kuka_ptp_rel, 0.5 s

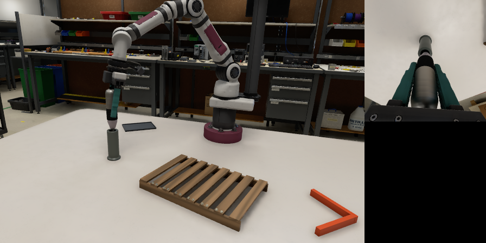R joints 43 33 86 -15 58 -15, 362 -337 172, 14 -13 -98, 69 73 0, 36. Camera 1126 136 428, -91 -27 -31, -29 96 3

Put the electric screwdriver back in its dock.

PTP_REL {A1 0.40, A2 0.63, A3 1.41, A4 0.84, A5 -2.44, A6 0.26}
GRIP(0.0)
